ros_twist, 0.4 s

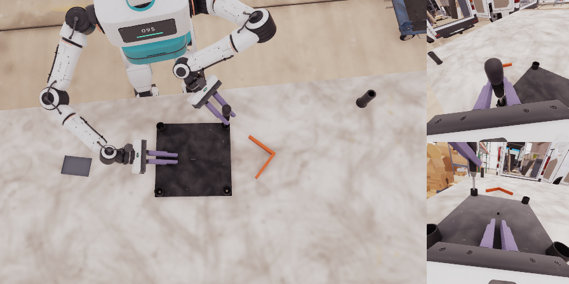R 576 -11 28, 17 92 -36, 98 -18 0, 17. L 493 230 155, 65 52 -56, 62 -78 -1, 29. Base. Camera 902 91 1375, -26 5 -96, 20 98 -1

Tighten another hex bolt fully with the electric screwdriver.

right_twist: {linear: {x: 0.000, y: 0.000, z: 0.000}, angular: {x: 0.00, y: 0.00, z: 0.00}}
right_gripper: {position: 0.017}
left_twist: {linear: {x: -0.001, y: 0.000, z: -0.011}, angular: {x: 0.00, y: 0.00, z: 0.00}}
left_gripper: {position: 0.000}
cmd_vel: {linear: {x: 0.000, y: 0.000}, angular: {z: 0.000}}
